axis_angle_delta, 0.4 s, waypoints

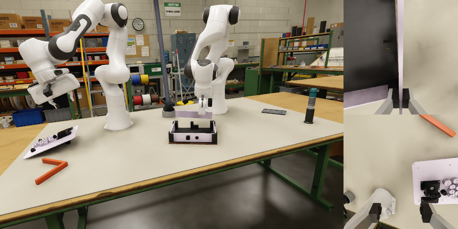R 298 -594 998, 5 33 -94, -9 -94 -33, 56. L 354 85 868, -22 6 -97, -86 46 22, 3. Camera 1278 -384 1172, -91 29 -29, 32 95 -5

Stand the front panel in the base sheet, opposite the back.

right position: -6.0 -10.1 -6.1; rotation: -0.48 0.13 0.87 8.1
left position: 0.0 0.0 0.0; rotation: 0.03 0.73 0.68 0.1; gripper: 0.0
